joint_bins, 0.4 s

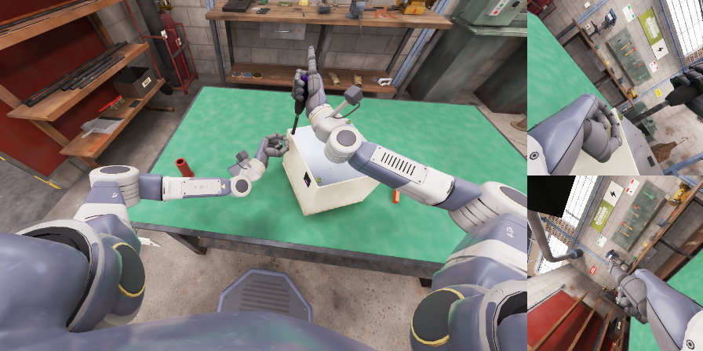R joints 39 74 -89 103 147 32 12, 585 16 1159, 35 92 17, 92 -37 14, 0, tips 65 95 80, 22 35 63, 6 31 58, -11 28 52, -28 41 70. L joints 38 62 -115 92 -64 -44 -139, 563 -24 952, 38 -92 10, -93 -38 0, 0, tips 18 -41 106, 19 -54 107, 7 -43 70, -10 -41 62, -22 -39 56. Torso joints 530. Base. Camera 106 9 1381, 57 7 -82, 13 -99 0

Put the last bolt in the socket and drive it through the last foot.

128 128 128 128 128 128 128 0 128 128 128 128 128 128 128 128 128 128 128 128 128 128 128 127 128 129 128 129 128 127 0 128 128 128 128 128 128 128 128 128 128 128 128 128 128 128 128 128 128 128
